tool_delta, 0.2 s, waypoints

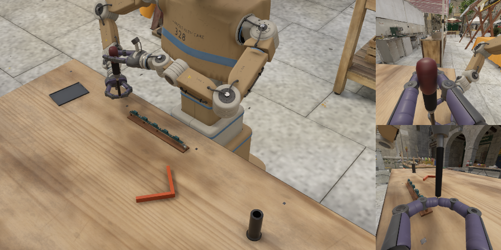R -291 1102 1392, 26 4 -96, -96 0 -26, 0, tips 0 -7 130, 0 6 131. L -291 904 1417, -82 12 56, 56 -3 83, 12, tips 0 -8 150, 0 -36 157. Base. Camera 1178, -1 67 74, 100 1 0

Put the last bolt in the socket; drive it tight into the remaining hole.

R499500500500500500500t500503498i500495497 L507501499500500500488t504449458i496562482 B500500500
